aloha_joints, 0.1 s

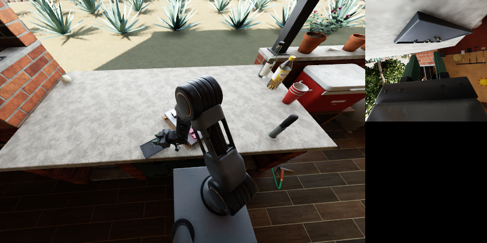R joints -29 37 135 131 50 8, 366 293 57, 24 79 -57, -96 29 0, 34. Torso joints 458. Base. Head -4 54. Camera 13 162 716, 59 -4 -81, -7 -100 0
[-0.509, 0.640, 2.358, 2.291, 0.867, 0.135, 0.36, 0.458, 0.000, 0.000, 0.000, -0.069, 0.943]

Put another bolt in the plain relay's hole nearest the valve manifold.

[-0.599, 0.729, 2.375, 2.523, 1.031, 0.027, 0.36, 0.458, 0.000, 0.000, 0.000, -0.071, 0.943]
